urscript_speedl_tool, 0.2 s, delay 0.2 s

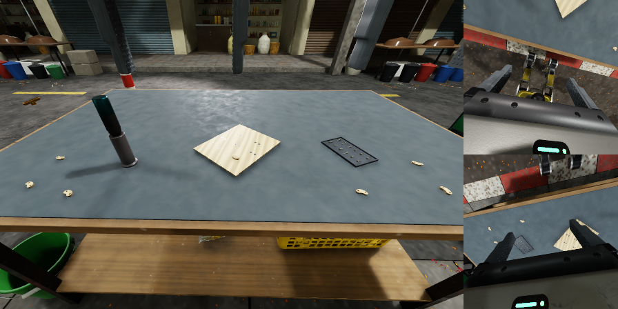R 204 31 222, 0 100 0, -100 0 -1, 110. L -55 33 211, 0 100 0, 100 0 1, 110. Base. Camera 357, 0 61 80, 100 0 0

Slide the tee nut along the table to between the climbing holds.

speedl(in_tool([0.023, -0.037, 0.000, 0.00, 0.00, 0.09]), a=5) # right
rq_move(0) # right
speedl(in_tool([0.006, 0.038, -0.001, 0.00, 0.00, 0.09]), a=5) # left
rq_move(0) # left
set_base([0.067, 0.000, -0.01])
